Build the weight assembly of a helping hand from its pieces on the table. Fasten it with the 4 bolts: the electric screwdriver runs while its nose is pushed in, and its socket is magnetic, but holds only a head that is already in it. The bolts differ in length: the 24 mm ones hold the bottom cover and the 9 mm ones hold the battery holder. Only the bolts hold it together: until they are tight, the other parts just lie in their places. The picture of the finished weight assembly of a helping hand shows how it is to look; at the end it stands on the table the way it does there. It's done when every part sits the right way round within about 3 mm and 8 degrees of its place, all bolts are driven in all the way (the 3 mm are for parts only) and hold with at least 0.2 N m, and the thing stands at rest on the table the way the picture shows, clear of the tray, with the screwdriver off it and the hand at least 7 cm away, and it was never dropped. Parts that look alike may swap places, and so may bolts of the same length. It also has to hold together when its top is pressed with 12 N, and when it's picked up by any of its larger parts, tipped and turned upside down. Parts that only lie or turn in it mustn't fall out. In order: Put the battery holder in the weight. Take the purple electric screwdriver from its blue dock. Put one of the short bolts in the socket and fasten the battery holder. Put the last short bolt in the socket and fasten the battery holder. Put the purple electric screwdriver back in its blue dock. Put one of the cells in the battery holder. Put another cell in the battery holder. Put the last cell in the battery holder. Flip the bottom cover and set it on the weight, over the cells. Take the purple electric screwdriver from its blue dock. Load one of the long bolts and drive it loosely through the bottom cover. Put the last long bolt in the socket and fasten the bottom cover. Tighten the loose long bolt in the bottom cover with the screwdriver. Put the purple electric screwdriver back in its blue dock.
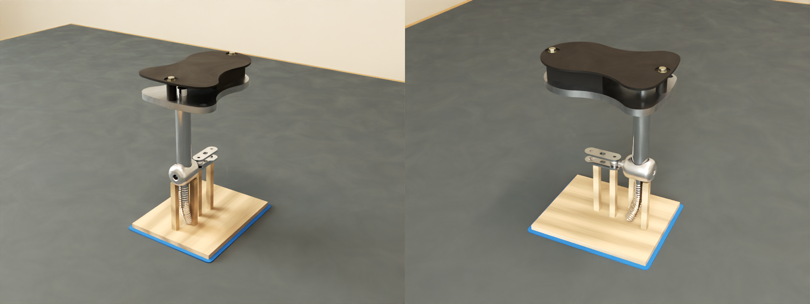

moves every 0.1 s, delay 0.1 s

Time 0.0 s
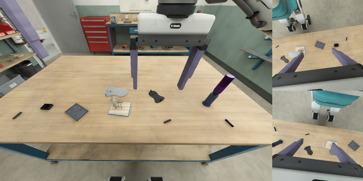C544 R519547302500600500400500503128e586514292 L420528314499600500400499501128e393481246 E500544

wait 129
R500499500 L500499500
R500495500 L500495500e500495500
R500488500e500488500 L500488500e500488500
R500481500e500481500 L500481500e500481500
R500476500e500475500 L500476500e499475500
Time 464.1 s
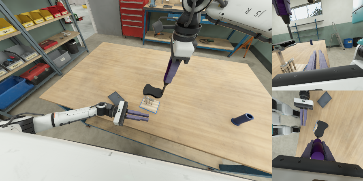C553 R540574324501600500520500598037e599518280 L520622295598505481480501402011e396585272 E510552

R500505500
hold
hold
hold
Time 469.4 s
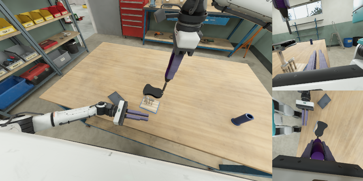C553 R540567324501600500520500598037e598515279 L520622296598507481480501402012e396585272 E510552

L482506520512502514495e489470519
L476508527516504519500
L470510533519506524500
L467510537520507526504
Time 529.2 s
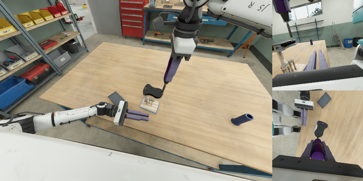C553 R540572325501600500519500598037e598517280 L520622296598505481481500402011e396585273 E510552

R500503500
R499503500
R500503500
R500503499
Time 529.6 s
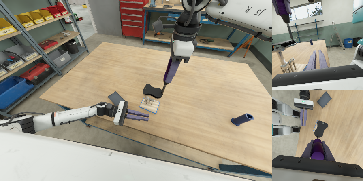C553 R540573325501600500520500598037e599518280 L520622296598505481481500402011e396585273 E510552

R500505500
R500506500
R500507500
R500507499
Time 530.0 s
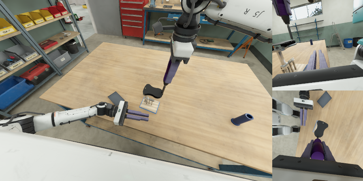C553 R540574325501600500520500598037e599518280 L520622296598505481481500402011e396585273 E510552

R499507500
hold
R501508502
hold
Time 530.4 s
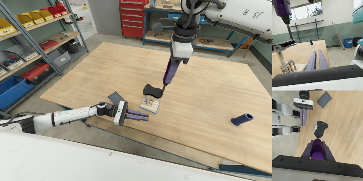C553 R540575325501600500520499598037e599519280 L520622296598505481481500402011e396585273 E510552

hold
hold
hold
R502509500
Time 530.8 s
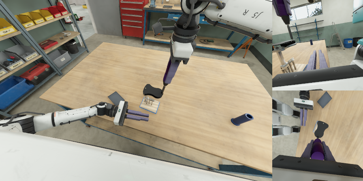C553 R540575325501600500520500598037e599519280 L520622296598505481481500402011e396585273 E510552

hold
hold
hold
R503510503
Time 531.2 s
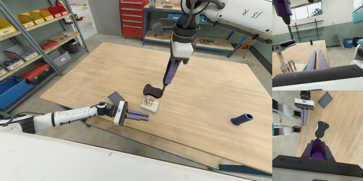C553 R540575325500600499519501598037e599519280 L520622296598505481481500402011e396585273 E510552

R502509500
hold
hold
hold
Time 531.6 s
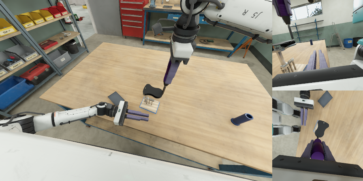C553 R540575324501600499519501598037e599519281 L520622296598505481481500402011e396585273 E510552

hold
R501509500
hold
hold
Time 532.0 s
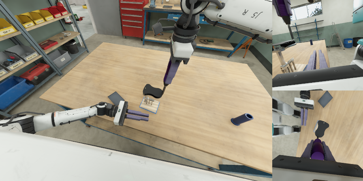C552 R540575324501600498519502598037e599519281 L520622296598505481481500402011e396585273 E510552

hold
hold
hold
hold
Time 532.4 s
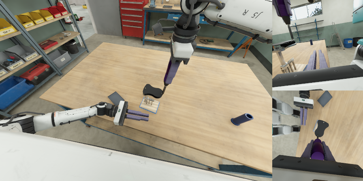C553 R540575324502600499519501598037e598518281 L520622296598505481481500402011e396585273 E510552

hold
hold
hold
hold
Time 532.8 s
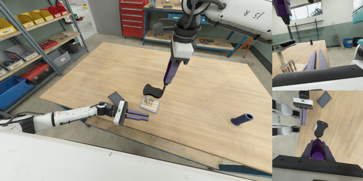C553 R541575325501600500520500598037e599519280 L520622296598505481481500402011e396585273 E510552

hold
hold
R503509502501500499500
hold
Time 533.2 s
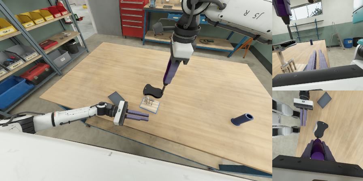C553 R540575325500600500520500598037e599519280 L520622296598505481481500402011e396585273 E510552

hold
hold
R502509503
hold
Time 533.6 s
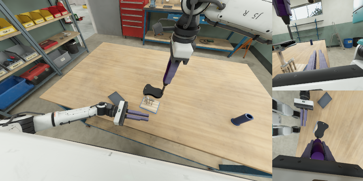C553 R540575325500600500519500598037e599519280 L520622296598505481481500402011e396585273 E510552

hold
hold
hold
hold
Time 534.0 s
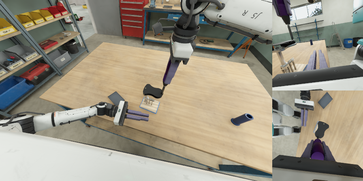C553 R539575325499600499519501598037e599519280 L520622296598505481481500402011e396585273 E510552

hold
hold
hold
hold
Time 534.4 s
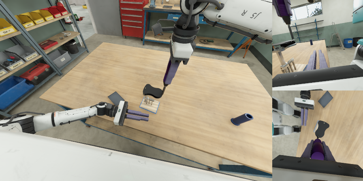C553 R540575324501600498519502598037e599519281 L520622296598505481481500402011e396585273 E510552

hold
hold
hold
hold
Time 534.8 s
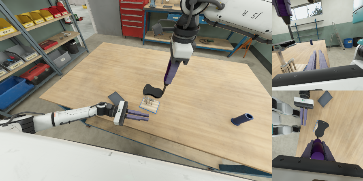C553 R540575324501600499519501598037e599519281 L520622296598505481481500402011e396585273 E510552

hold
hold
hold
hold
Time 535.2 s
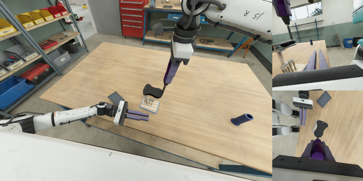C553 R541575325502600500519499598037e599519280 L520622296598505481481500402011e396585273 E510552

hold
hold
hold
hold
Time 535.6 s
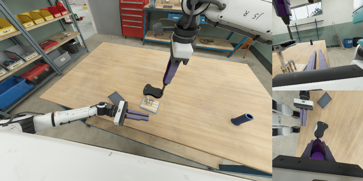C553 R540575325500600501519499598037e599519280 L520622296598505481481500402011e396585273 E510552

hold
hold
hold
R503507502
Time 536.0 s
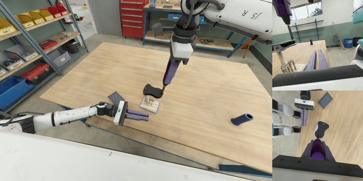C553 R540575325499600499519501598037e599519280 L520622296598505481481500402011e396585273 E510552

R503504499
R500501499
R498497501
R500494502
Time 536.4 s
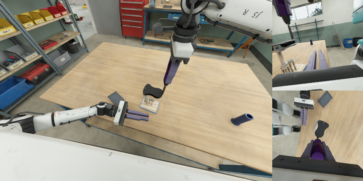C553 R540574324501600499519501598037e599518280 L520622296598505481481500402011e396585273 E510552

R501493501
R500490499
R499489499
R499490500
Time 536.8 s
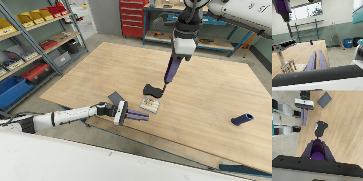C553 R540571324501600500519500598037e599517280 L520622296598505481481500402011e396585273 E510552

R500490501
R500490500
R500492500
R500495500
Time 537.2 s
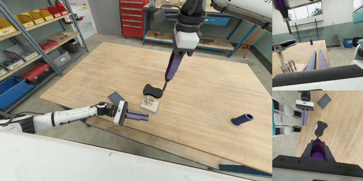C553 R540567324501600500519500598037e598515280 L520622296598505481481500402011e396585273 E510552

R500497500
hold
hold
hold
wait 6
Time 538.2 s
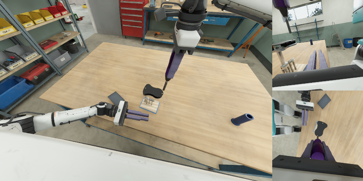C553 R540567325501600500519500598037e598515280 L520622296598505481481500402011e396585273 E510552

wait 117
R500500499
R500502499
R500506500
R500509500
R499509499
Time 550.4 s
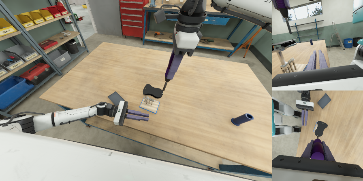C553 R540568325501600500519500598037e598516280 L520622296598505481481500402011e396585273 E510552

R499507499
R500504500
R500502500
hold
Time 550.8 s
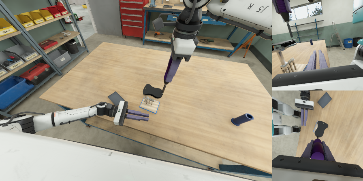C553 R540572324501600500519500598037e598517280 L520622296598505481481500402011e396585273 E510552

hold
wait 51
R500499500
R500500500
R500501500
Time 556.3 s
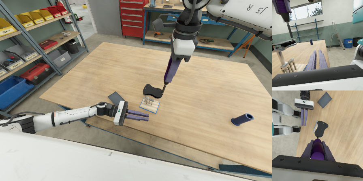C553 R540573324501600500519500598037e598518280 L520622296598505481481500402011e396585273 E510552

R500502500
R500503499
R500502499
R500502500
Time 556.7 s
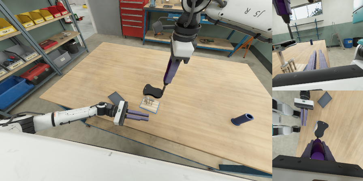C553 R540574324501600500519500598037e599518280 L520622296598505481481500402011e396585273 E510552

R500502500
R500503499
R500503499
R500502500
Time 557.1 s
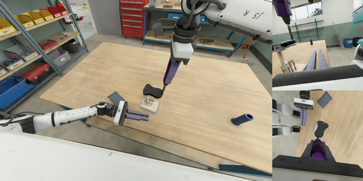C553 R540575324501600500519500598037e599519280 L520622296598505481481500402011e396585273 E510552

hold
hold
hold
R500502499
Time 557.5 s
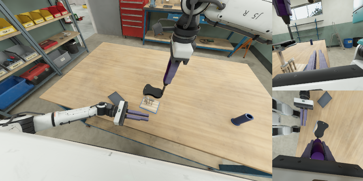C553 R540575324501600500519500598037e599519280 L520622296598505481481500402011e396585273 E510552

hold
R501503500
R501504500
R500504500
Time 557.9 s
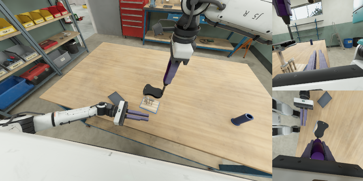C553 R540575324501600500519500598037e599519280 L520622296598505481481500402011e396585273 E510552

R500504500
R500505500
hold
hold
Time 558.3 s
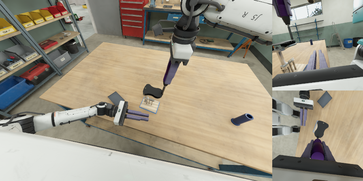C553 R540576325501600500519500598037e599519280 L520622296598505481481500402011e396585273 E510552

hold
hold
R500504500
R500505500
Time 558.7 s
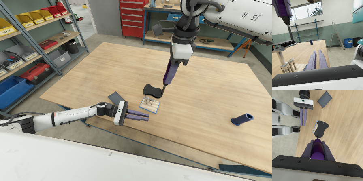C553 R540576325501600500519500598037e599519280 L520622296598505481481500402011e396585273 E510552

hold
hold
hold
hold
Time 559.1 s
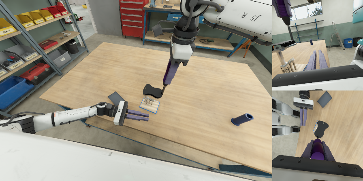C553 R540576325501600500519500598037e599519280 L520622296598505481481500402011e396585273 E510552

R500505500
hold
hold
hold
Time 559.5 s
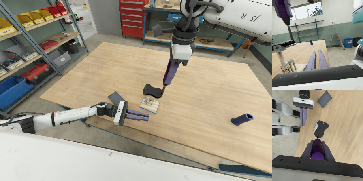C553 R540576325501600500519500598037e599520280 L520622296598505481481500402011e396585273 E510552

hold
hold
hold
hold
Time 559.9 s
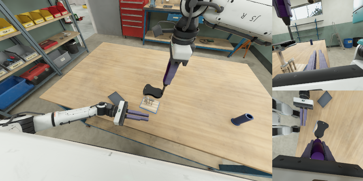C553 R540576325501600500519500598037e599520280 L520622296598505481481500402011e396585273 E510552

hold
hold
hold
hold
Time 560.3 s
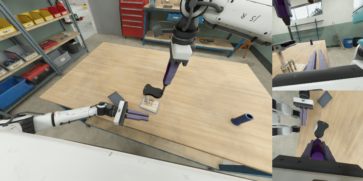C553 R540576325501600500519500598037e599520280 L520622296598505481481500402011e396585273 E510552

hold
hold
hold
hold
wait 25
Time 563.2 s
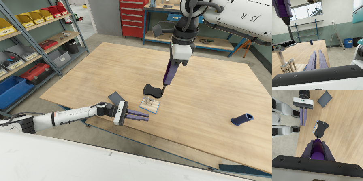C553 R540576325501600500519500598037e599520280 L520622296598505481481500402011e396585273 E510552

hold
hold
hold
hold
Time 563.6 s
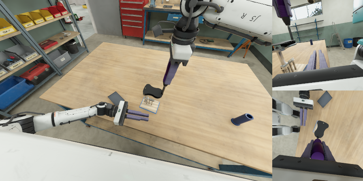C553 R540576325501600500519500598037e599520280 L520622296598505481481500402011e396585273 E510552

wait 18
R500503500
R500501500
R500498500
R500495500
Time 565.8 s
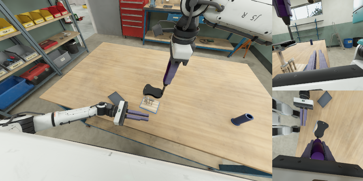C553 R540576325501600500519500598037e599519280 L520622296598505481481500402011e396585273 E510552

R500491499
R500485499
R500484499
R499489500
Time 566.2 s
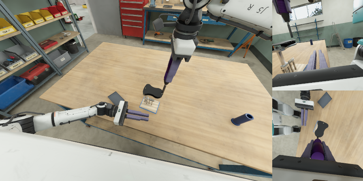C553 R540571324501600499519500598037e599518280 L520622296598505481481500402011e396585273 E510552

R500494501
R500497500
hold
hold
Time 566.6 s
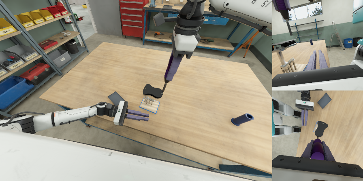C553 R540570324501600499519500598037e598516280 L520622296598505481481500402011e396585273 E510552

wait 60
E490497
E467490
E435481
E403472
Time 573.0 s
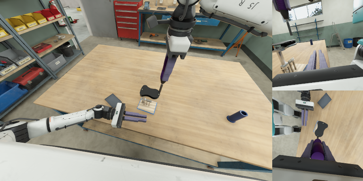C551 R532570326501600500512500599037e594517287 L515622297599505488488500401011e393585264 E506551

E377464
E361460
E357459
E365461
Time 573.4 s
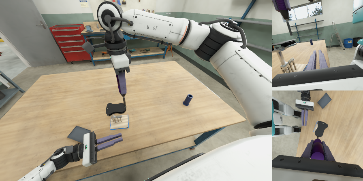C542 R479573327501600500459500591037e552520324 L479625292591505540540500409011e391588202 E475542

E384466
E414475
E449485
hold
